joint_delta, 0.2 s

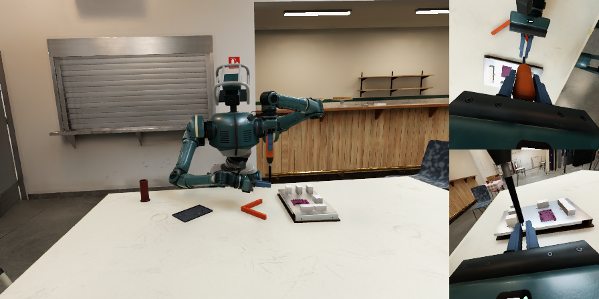R joints 39 19 -51 90 -75 47 -63, 452 105 96, -1 98 -18, 100 1 0, 9. L joints 113 31 -91 93 -69 99 -29, 451 113 268, 0 0 -100, -100 5 0, 34. Torso joints 295. Base. Camera 1565 -147 467, -98 6 -18, 6 100 -4

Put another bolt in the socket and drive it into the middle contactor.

R500500500501500500500501 L507499505494506508498466 B500500500
